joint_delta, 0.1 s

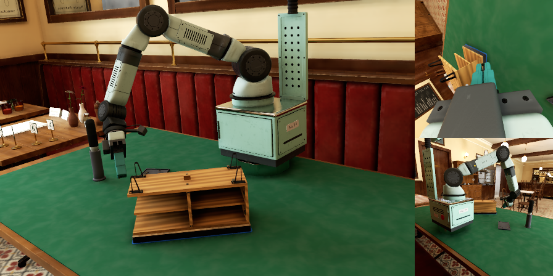R joints 37 57 4 99 64 48 -59, 498 -173 112, 39 60 -70, -35 -61 -71, 6. Camera 1178 846 573, -69 -66 -30, -67 74 -8

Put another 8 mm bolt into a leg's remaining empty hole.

R454489497462432498462499
